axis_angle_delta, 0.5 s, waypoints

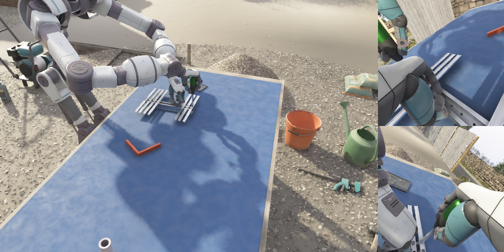R 813 -23 156, 11 14 -98, 56 81 18, 18, tips 24 38 153, 33 77 154, 9 77 154. L 712 -28 29, 0 -21 -98, -86 49 -11, 0, tips 24 -45 132, 27 -72 136, 9 -54 93. Base. Camera 1220 -1434 968, -23 77 -59, 95 30 2

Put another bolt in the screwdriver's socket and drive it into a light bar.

right position: 0.0 0.0 1.0; rotation: 0.51 0.78 -0.36 0.1; gripper: 0.1; thumb: 0.0 2.0 -0.6; index: -0.2 -1.1 -0.3; middle: 0.0 -0.9 -0.4
left position: -0.1 0.0 -0.2; thumb: -0.1 0.2 0.2; index: 0.0 0.0 0.0; middle: 0.0 0.0 0.0
base: 0.0 0.0 0.0
